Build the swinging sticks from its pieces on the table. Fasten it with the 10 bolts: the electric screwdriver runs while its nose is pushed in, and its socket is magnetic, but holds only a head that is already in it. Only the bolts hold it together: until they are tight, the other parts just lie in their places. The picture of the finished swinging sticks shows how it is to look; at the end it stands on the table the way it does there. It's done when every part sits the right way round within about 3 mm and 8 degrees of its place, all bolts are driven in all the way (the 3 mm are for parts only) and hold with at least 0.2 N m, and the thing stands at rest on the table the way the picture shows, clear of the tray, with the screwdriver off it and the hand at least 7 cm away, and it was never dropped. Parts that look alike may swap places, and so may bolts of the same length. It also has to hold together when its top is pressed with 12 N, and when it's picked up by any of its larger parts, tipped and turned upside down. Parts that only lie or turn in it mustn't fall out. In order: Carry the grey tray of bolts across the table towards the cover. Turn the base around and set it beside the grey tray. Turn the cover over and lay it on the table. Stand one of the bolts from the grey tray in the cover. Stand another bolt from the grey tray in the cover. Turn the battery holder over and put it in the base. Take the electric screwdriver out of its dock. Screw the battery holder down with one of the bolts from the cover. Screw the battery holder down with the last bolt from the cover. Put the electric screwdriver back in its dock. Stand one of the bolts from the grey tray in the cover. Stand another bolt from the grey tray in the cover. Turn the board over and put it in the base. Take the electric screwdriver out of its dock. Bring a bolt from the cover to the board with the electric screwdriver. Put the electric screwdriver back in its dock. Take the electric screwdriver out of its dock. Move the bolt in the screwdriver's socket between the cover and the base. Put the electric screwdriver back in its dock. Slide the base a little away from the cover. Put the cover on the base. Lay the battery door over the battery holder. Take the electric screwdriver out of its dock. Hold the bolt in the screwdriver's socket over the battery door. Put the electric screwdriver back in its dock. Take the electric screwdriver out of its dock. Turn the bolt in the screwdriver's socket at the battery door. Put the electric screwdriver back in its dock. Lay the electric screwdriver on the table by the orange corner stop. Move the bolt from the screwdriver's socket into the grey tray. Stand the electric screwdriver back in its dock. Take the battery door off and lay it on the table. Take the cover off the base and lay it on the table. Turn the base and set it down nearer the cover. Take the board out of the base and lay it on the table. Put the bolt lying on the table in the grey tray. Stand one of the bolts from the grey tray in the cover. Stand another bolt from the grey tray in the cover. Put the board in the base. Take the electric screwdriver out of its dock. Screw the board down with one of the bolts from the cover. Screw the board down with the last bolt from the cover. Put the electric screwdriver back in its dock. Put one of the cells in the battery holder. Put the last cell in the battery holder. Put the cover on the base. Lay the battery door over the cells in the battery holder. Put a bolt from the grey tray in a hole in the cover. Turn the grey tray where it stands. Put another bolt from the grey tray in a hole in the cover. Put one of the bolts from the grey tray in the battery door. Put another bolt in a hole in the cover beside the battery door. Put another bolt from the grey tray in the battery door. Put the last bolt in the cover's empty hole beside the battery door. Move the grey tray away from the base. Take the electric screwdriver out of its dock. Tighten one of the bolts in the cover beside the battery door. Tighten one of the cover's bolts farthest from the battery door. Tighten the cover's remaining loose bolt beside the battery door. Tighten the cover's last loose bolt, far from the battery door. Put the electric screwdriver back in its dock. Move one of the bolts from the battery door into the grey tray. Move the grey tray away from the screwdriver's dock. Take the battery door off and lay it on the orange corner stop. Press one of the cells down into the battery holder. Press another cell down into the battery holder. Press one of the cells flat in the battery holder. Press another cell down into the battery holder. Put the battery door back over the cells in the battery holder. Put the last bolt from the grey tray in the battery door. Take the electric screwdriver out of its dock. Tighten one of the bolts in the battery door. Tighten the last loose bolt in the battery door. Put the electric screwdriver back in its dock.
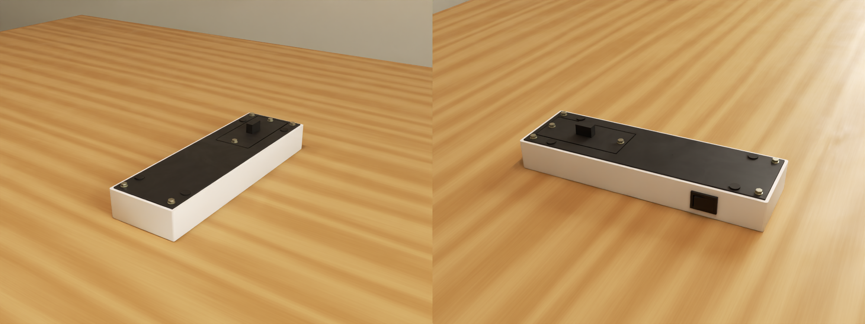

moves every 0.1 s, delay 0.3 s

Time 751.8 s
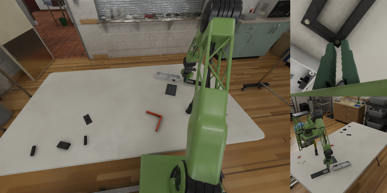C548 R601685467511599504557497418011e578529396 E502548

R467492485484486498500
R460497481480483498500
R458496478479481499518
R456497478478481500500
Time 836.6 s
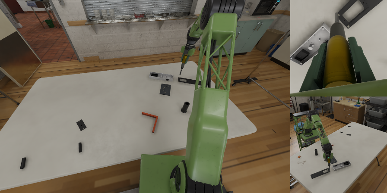C548 R590641487489599489577501437035e575524392 E502548

R499507498
R500504499
hold
hold
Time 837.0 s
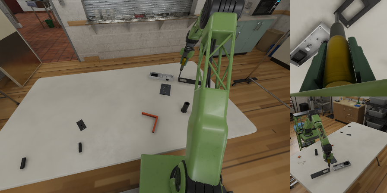C548 R588646484489599489577501437035e575524392 E502548

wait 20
R501499500
hold
hold
hold
hold
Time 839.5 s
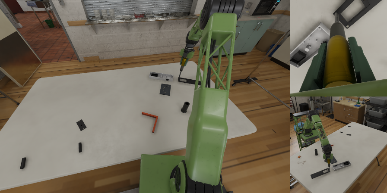C548 R588647484489599489577501437035e575524392 E502548

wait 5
R500500500
R501502500
R501503500500496500500
R500501500500489500500
R500500500500483500500
R500500499500481500500
R501500499500482500500
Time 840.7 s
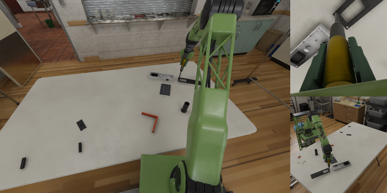C548 R589648484490599488579501439035e575525393 E502548

R501499500500482500500
R502499500499481500500
R501500500499481499500
R501500500500481499500
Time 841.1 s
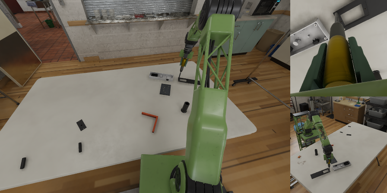C548 R589648483493599486592501462035e574525394 E502548

R501500500500481500500
R502500500500482500500
R501501501500482500500
R500501501500481500500
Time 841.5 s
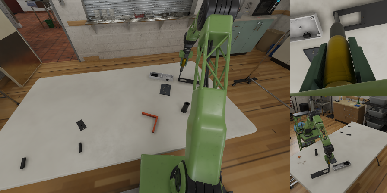C548 R589648483498599485600500491035e573526394 E502548

R500501500500481500500
R500502499500482500500
R501502499500482500500
R501502500500481500500
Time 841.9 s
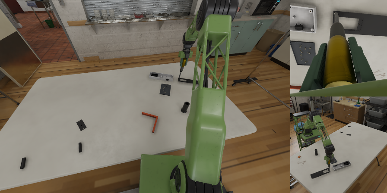C548 R590649484503599485598500520035e572526395 E502548

R500502500500481500500
R500502500500481500500
R501502500500481500500
R501502500499485500500
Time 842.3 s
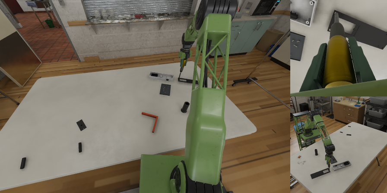C548 R590649483507599487588500547035e571525394 E502548

R500502500499493500500
R500501499
R500499499
R500498499
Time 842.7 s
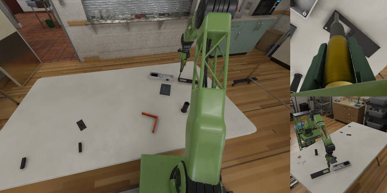C548 R591649483511599490572499569035e570524393 E502548

R500497499
R500494499
R500492500
R499491502
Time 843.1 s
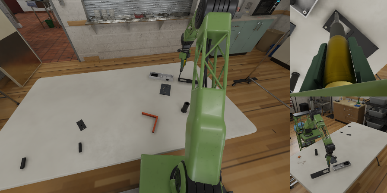C548 R591649483511599490571499570035e569524393 E502548

R498489503
R497488504
R496489504
R497493504
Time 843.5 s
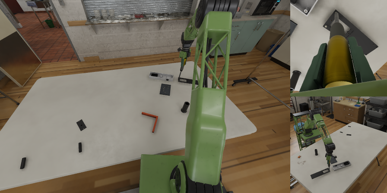C548 R590646483511599489571500570035e569523392 E502548

hold
hold
R500499500
hold
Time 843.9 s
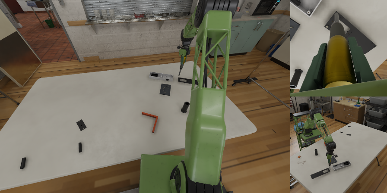C548 R589642485511599489571500570035e568522392 E502548

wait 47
R500500499
R503504497
R505508494
R503510495
R500508498
R500505500
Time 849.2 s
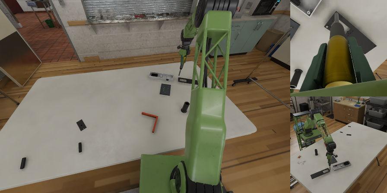C548 R589643485511599489571500570035e569522392 E502548

hold
hold
hold
hold
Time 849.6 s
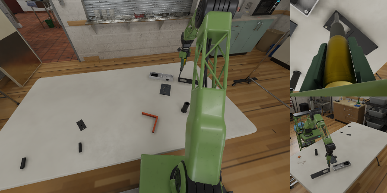C548 R590647483511599489572500570035e569523393 E502548

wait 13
R499499500
hold
hold
hold
hold
hold
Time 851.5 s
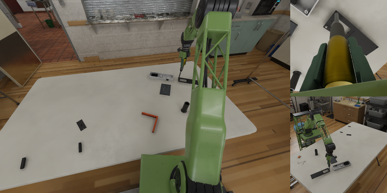C548 R590647483511599489572500570035e569523393 E502548

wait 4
R500500500
R500502500
R500503500500504500500
R500501500500511500500
R500500500500517500500
R499499499500519500500
R498500499500519500500
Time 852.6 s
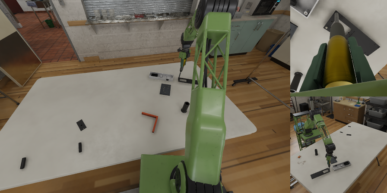C548 R590648483510599489575500566035e569524393 E502548

R498500500500518500500
R499500501500518500500
R499500500500519500500
R499500499500519500500
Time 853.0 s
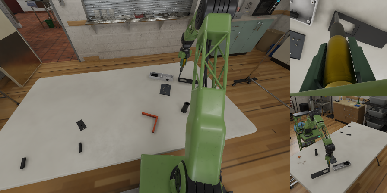C548 R590648483507599486591500542035e570525394 E502548

R499500500500519500500
R499500501500519500500
R499500501500518500500
R499501500500518500500
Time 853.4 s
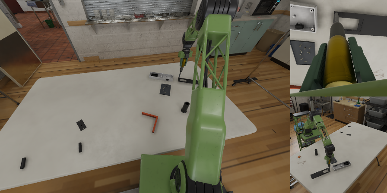C548 R589649483502599485599500514035e571526394 E502548

R500500499500519500500
R500500499500519500500
R499500500500518500500
R499500500500518500500
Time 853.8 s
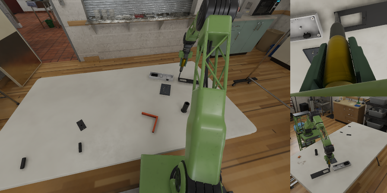C548 R588649484498599485599500485035e573527395 E502548

R499500500500519500500
R499500500500519500500
R499500500500518500500
R499500500500515500500
